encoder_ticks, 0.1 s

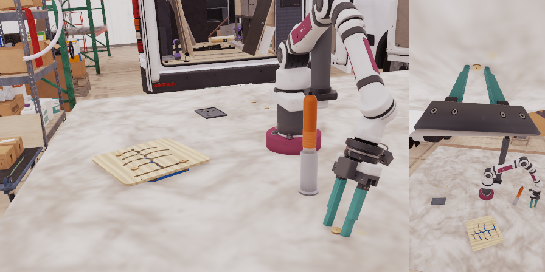R joints -89 56 83 -46 44 85, 98 499 14, 35 12 -93, -31 95 0, 36. Camera 439 1155 443, -13 -94 -31, -99 15 -6
1041,2686,2995,1528,2551,3020,36

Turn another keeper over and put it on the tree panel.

1041,2686,2995,1528,2552,3020,31
